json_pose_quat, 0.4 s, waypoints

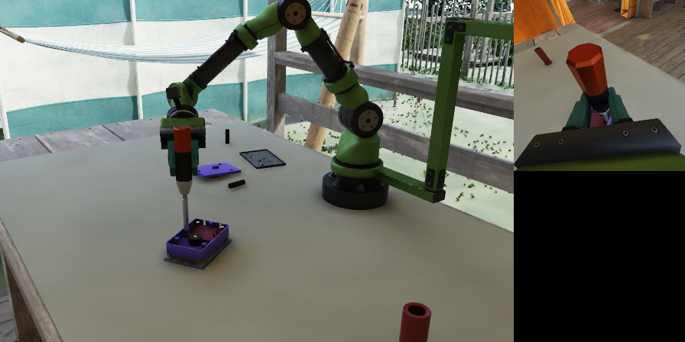R 480 -11 175, 40 78 -49, 89 -45 0, 33. Camera 923 906 548, -53 -77 -35, -83 56 1
{"arm": {"position": [0.480, -0.011, 0.175], "rotation": [0.265, -0.735, -0.451, -0.431], "gripper": 0.033}}

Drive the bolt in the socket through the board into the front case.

{"arm": {"position": [0.482, -0.012, 0.173], "rotation": [0.264, -0.737, -0.451, -0.429], "gripper": 0.023}}
